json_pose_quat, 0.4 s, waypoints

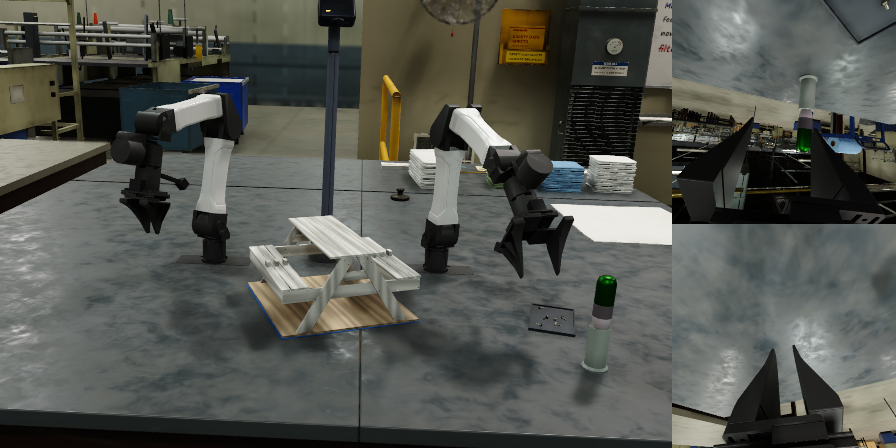R 268 -399 145, 25 -7 -97, 25 97 0, 23. L 477 454 151, 76 20 -62, -21 98 5, 75. Camera 1751 82 589, -96 -3 -27, -4 100 3
{"right": {"position": [0.268, -0.399, 0.145], "rotation": [0.128, 0.127, 0.983, -0.017], "gripper": 0.023}, "left": {"position": [0.477, 0.454, 0.151], "rotation": [0.428, -0.087, 0.897, 0.068], "gripper": 0.075}}

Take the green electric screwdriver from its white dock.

{"right": {"position": [0.268, -0.398, 0.145], "rotation": [0.128, 0.126, 0.984, -0.017]}, "left": {"position": [0.507, 0.503, 0.144], "rotation": [0.449, -0.182, 0.869, 0.096]}}
